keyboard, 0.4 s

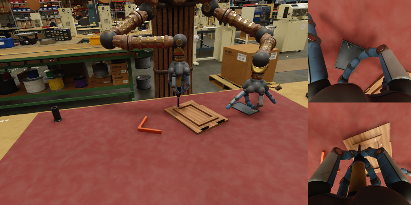R 125 448 1050, -1 100 -3, 82 -1 -58, 23, tips 0 -22 178, 21 -3 177, 4 21 177, -21 5 178. L 541 546 976, 0 100 0, 15 0 -99, 6, tips 0 13 163, 146 0 158, 0 -13 163, -146 0 157. Base. Camera 589, -2 44 90, 100 5 0

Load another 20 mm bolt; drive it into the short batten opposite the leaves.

R> x15
